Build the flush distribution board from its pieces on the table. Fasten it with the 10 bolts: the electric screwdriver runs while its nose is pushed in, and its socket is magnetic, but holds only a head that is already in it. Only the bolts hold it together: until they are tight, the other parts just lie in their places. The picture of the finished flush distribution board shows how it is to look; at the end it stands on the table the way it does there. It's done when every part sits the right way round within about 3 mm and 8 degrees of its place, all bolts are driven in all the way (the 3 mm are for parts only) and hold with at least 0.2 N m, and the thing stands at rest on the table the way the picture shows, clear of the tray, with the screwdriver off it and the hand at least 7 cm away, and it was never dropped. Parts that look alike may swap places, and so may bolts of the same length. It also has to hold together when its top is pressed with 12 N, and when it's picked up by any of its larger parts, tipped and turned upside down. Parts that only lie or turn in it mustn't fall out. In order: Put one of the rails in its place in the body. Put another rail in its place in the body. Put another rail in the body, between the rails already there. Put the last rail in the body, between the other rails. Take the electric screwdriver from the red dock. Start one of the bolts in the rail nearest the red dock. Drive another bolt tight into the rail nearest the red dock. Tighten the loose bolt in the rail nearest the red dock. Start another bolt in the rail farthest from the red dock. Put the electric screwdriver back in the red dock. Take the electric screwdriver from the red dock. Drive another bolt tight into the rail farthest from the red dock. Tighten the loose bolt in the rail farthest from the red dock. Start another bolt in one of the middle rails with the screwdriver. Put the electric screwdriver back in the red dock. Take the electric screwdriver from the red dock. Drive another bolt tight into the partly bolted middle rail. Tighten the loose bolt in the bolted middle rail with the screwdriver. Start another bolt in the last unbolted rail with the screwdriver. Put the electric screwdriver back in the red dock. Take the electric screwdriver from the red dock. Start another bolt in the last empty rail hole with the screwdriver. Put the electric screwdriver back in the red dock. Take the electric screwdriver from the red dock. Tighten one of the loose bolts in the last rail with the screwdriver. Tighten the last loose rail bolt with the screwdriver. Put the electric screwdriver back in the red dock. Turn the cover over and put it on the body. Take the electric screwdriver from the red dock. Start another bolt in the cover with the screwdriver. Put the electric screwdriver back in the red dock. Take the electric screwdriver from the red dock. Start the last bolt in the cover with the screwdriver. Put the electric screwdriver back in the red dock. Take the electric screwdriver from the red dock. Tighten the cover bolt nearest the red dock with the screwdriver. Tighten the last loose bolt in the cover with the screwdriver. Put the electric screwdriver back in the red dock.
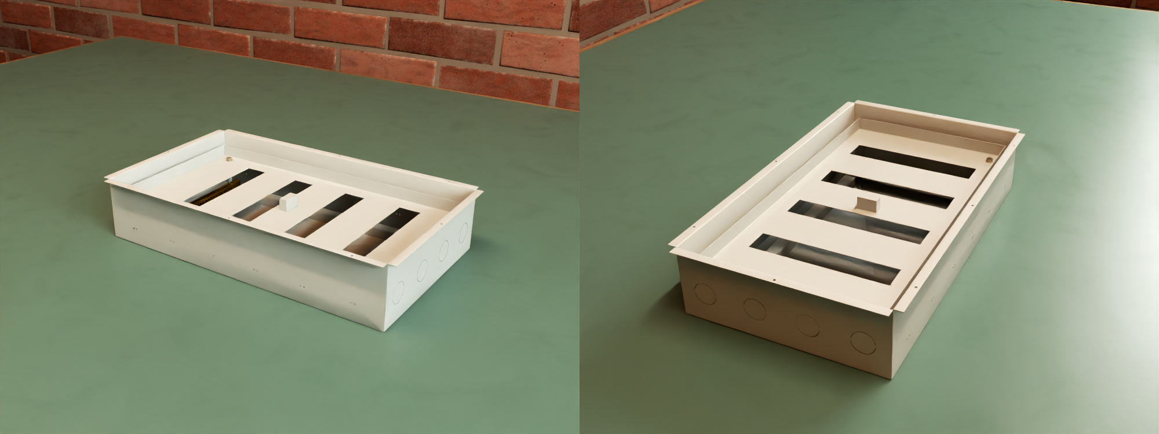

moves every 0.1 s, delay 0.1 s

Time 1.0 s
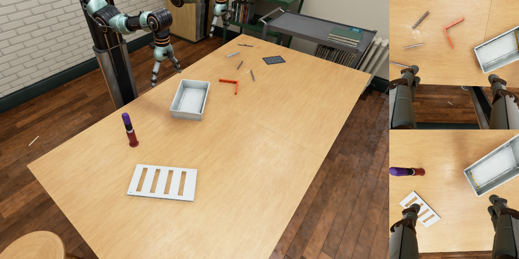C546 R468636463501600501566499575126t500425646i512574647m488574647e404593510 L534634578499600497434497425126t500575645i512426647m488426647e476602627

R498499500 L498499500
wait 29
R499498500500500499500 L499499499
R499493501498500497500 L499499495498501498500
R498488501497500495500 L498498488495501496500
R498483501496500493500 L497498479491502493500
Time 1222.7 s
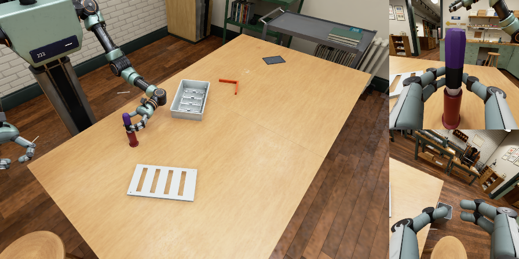C546 R374628342560535428446452431020t500481629i512518631m488518631e287656419 L421687438445505417417500555024t500520645i512479647m488479646e393666538

hold
hold
hold
hold
Lt500476490
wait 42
Lm500518493
L500497501
L500495501
L500490501
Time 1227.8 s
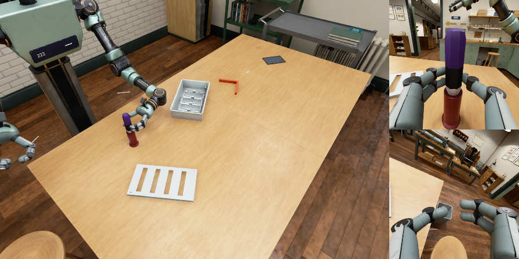C546 R374628342560535428446452431020t500481629i512518631m488518631e287656419 L421687438445505417417499555024t500520645i512479647m488479646e393666538

L500485501
L500478501t500477490
L500473501
L500468501
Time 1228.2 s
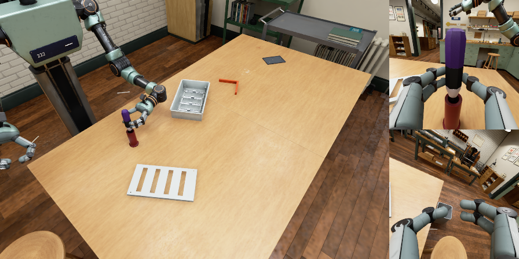C546 R374628342560535428446452431020t500481629i512518631m488518631e287656419 L421680438445505417417500555024t500520645i512479647m488479646e392667538

L500464501
L500461501499500499500
L501461499498500498500
L504463495496501497500
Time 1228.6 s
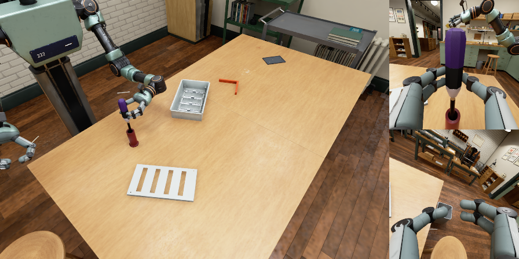C546 R374628342560535428446452431020t500481629i512518631m488518631e287656419 L422665438445506417417501555024t500520645i512479647m488479646e392667539

L506467490493501495500
L508476486491500494500
L508485485491500496500
L506494488494500499500
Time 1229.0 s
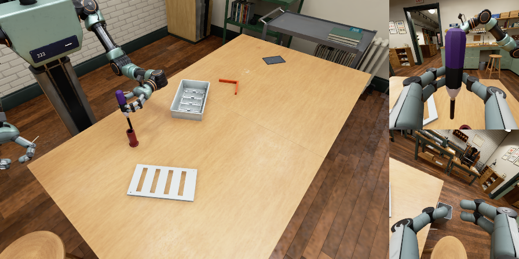C546 R374628342560535428446452431020t500481629i512518631m488518631e287656419 L425653433445501417418513555024t500520645i512479647m488479646e396663534

L503500492497500500500
L501500497498499501500
hold
L499499502500500500500
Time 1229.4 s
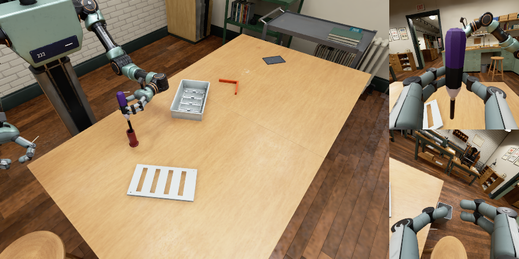C546 R374628342560535428446452431020t500481629i512518631m488518631e287656419 L426653429445497417417515554024t500520645i512479646m488479646e398660531

hold
hold
L500498501
hold
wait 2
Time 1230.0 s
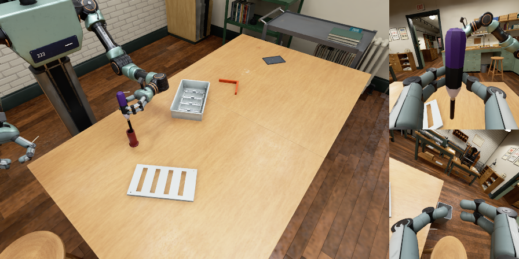C546 R374628342560535428446452431020t500481629i512518631m488518631e287656419 L426653429445497417417515554024t500520645i512479646m488479646e398660531

B500503500
B500507500
B501512500
B501517500
B501522500
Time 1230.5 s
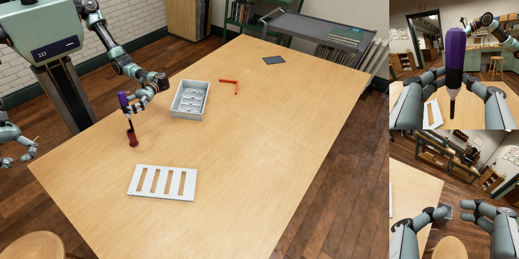C546 R375628344560535428446452431020t500481629i512518631m488518631e289656421 L428653431445497417417515554024t500520645i512479646m488479646e400660533

B502526500
B502531500
B502535500
B502540500
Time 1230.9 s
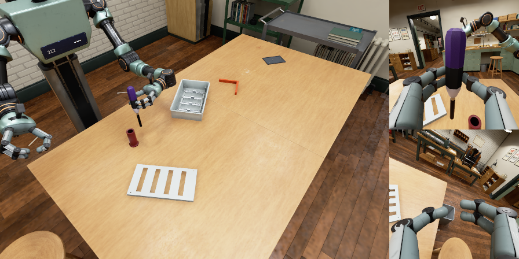C546 R384628352560535428446452431020t500481629i512518631m488518631e297656429 L436653439445497417417515554024t500520645i512479646m488479646e408660541

B503543500
B503546499
B503550499
B503554500
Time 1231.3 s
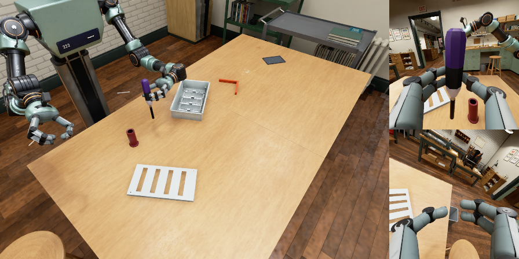C546 R397628366560535428446452431020t500481629i512518631m488518631e310656443 L449653453445497417417515554024t500520645i512479646m488479646e421660554

B503558500
B503559500
B504563500
B504566500
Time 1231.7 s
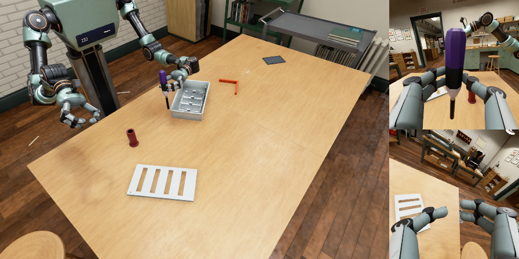C546 R414628384560535428446452431020t500481629i512518631m488518631e327656461 L467653471445497417417515555024t500520645i512479646m488479646e438660572

B504568500
B504569500
B504570499
B504573499
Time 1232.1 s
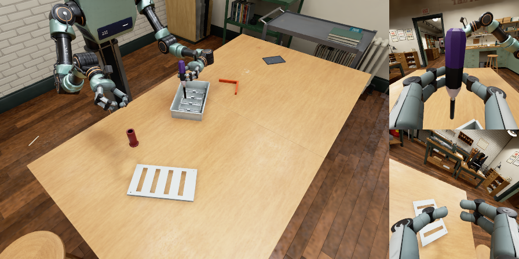C546 R435628405560535428446452431020t500481629i512518631m488518631e347656482 L487653492445497417417515555024t500520645i512479646m488479646e459660593

B505574500
B505575500
B504574500
B504573500
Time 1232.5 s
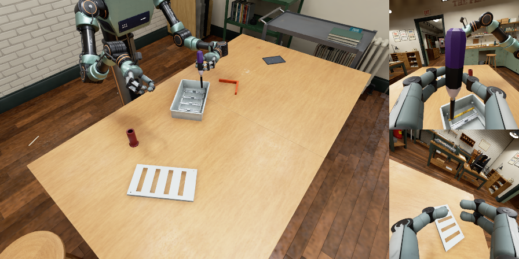C546 R457628428560535428446452431020t500481629i512518631m488518631e370656505 L510653515444497417418515555024t500520645i512479646m488479646e482660616

B504572500
B504573499
B505573499
B505570500
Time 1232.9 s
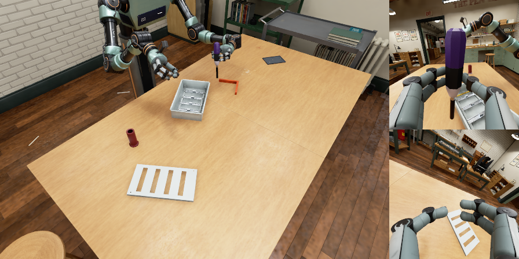C546 R479629451560535428446452431020t500481629i512518631m488518631e393656529 L532653538444497417418515555024t500520645i512479646m488479646e505660640

B504570500
B504568500
B504566500
B503562500
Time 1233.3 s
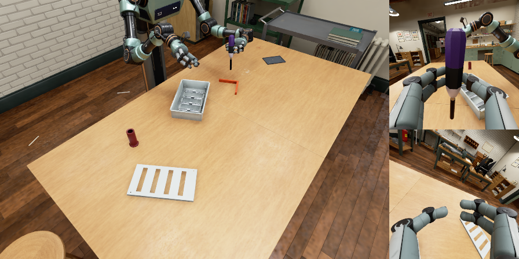C546 R501628473560535428446452431020t500481629i512518631m488518631e414656551 L554653560444497417418515555024t500520645i512479646m488479646e526660662

B503560499
B504557499
B503554500
B503551500
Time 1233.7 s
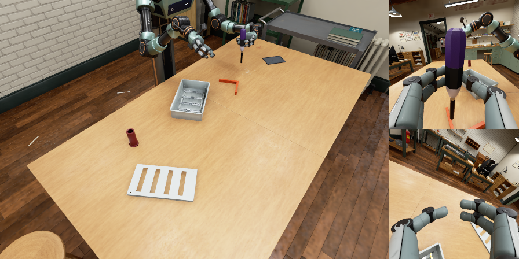C546 R520628492560535428446452431020t500481629i512518631m488518631e433656570 L573653579444497417418515555024t500520645i512479646m488479646e545660680

B503546500
B503543500
B502539500
B502535500
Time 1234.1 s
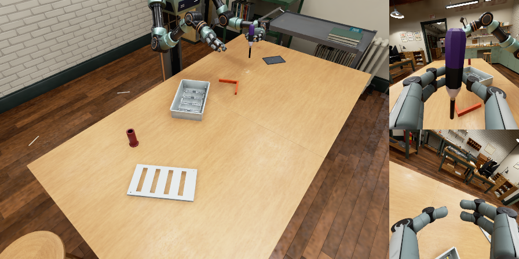C546 R535628507560535428446452431020t500481629i512518631m488518631e448656585 L588653594444497417418515555024t500520645i512479646m488479646e560660696

B502531500
B501526500
B501521500
B501517500
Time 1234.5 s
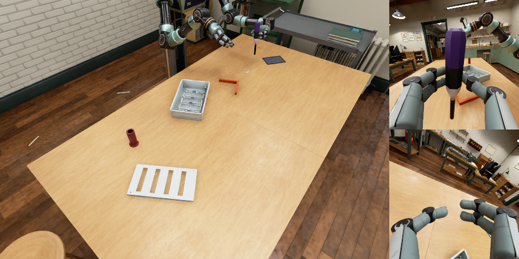C546 R545628517560535428446452431020t500481629i512518631m488518631e457656595 L597653604444497417418515555024t500520645i512479646m488479646e569660705

B501512500
Lt500477491 B500507500
hold
hold
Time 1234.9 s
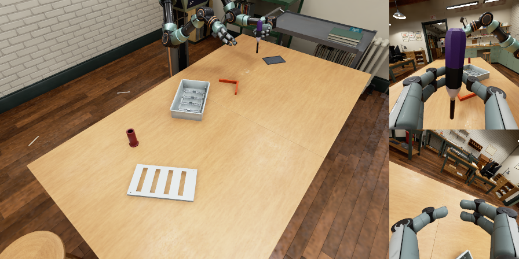C546 R548628521560535428446452431020t500481629i512518631m488518631e461656599 L601653608444497417418515555024t500520645i512479646m488479646e573660710

hold
Lt500477490
Lm500518493
hold
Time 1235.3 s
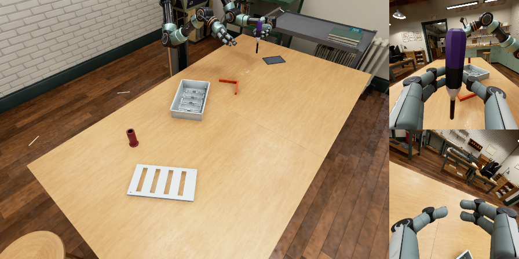C546 R548628521560535428446452431020t500481629i512518631m488518631e461656599 L601653608444497417418515555024t500521646i512479646m488479646e573660710

hold
hold
hold
hold
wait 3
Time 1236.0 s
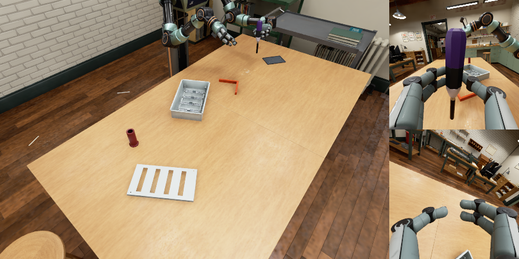C546 R548628521560535428446452431020t500481629i512518631m488518631e461656599 L601653608444497417418515555024t500521646i512479646m488479646e573660710

hold
R499502502 L499502501
R499509502e502511500 L499509501e501509499
R499516501e503519500 L499516502e501518499
R500519501e504522499 L500519501e502522499
R500516501e503519500 L500515501e502517499
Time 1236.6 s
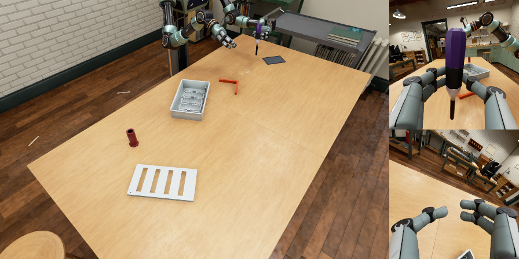C546 R548633521560535428446452431020t500481629i512518631m488518631e461660599 L601657608444497417418515555024t500521646i512479646m488479646e573664710

R500509501 L499508502
R499501502 L499501502
hold
hold
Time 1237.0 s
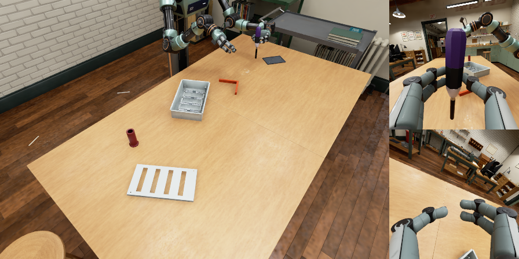C546 R548638521560535428446452431020t500481629i512518631m488518631e461665599 L601662608444497417418515555024t500521646i512479646m488479646e573669710

hold
hold
hold
hold
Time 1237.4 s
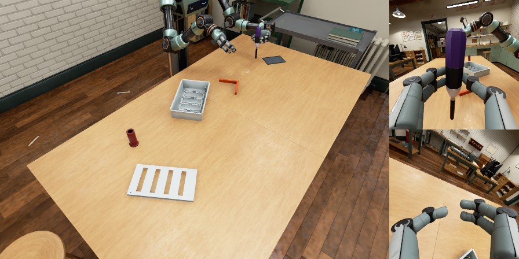C546 R548638521560535428446452431020t500481629i512518631m488518631e461665599 L601662608444497417418515555024t500521646i512479646m488479646e573669710

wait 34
L500498502
L504500505500499500500
L510502508501499500500
L518506514502498501500
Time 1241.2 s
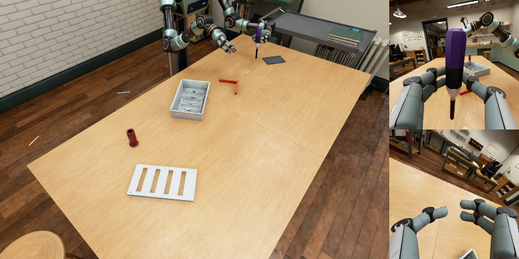C546 R548638521560535428446452431020t500481629i512518631m488518631e461665599 L602663609445497417417514554024t500521646i512479646m488479646e573669710

L526508519502496501500
L533511525503495501500
L538511529503494501500
L539511531503493502500
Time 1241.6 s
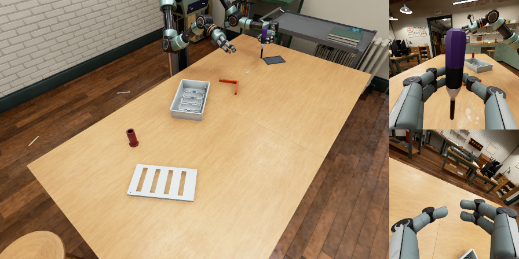C546 R548638521560535428446452431020t500481629i512518631m488518631e461665599 L615668617450500413414511550024t500521646i512479646m488479646e579668716

L540511533503493502500
L539510533503493502500
L537509533503493502500
L533509531503493502500
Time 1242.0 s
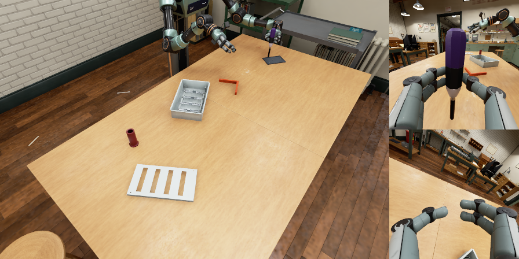C546 R548638521560535428446452431020t500481629i512518631m488518631e461665599 L633673631459503409409506541024t500521646i512479646m488479646e587665725

L528510528502493502500
L521511522502495501500
L513511514501497501500
L506508508
